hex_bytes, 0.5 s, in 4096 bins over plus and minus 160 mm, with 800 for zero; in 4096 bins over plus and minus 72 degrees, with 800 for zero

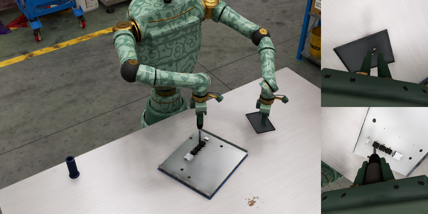R 114 1205 1344, 1 100 1, 0 1 -100, 29. L 438 1341 1469, 0 100 0, -33 0 -94, 15. Base. Camera 1380, -4 64 77, 100 5 0

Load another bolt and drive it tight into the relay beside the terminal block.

7F680584E800800800FF3800800800800800800DC2800800800
